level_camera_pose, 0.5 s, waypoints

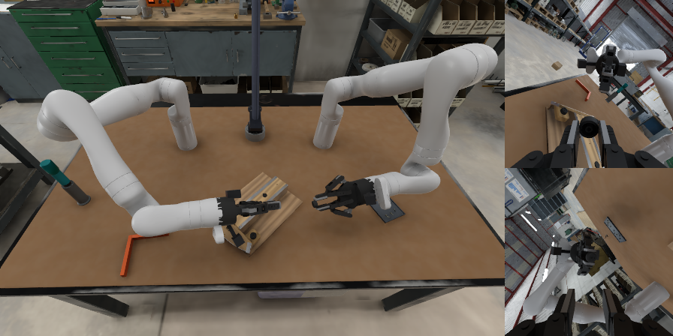R 50 552 335, 96 15 23, -26 79 56, 31. L 213 582 366, -97 12 -22, -24 -69 68, 21. Camera 772, 0 76 65, 100 0 0
R513638334596515523474579556031 L553646341403512478476431568021

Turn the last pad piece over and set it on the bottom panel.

R513638334596514523475579556031 L534642339403487478490440579017
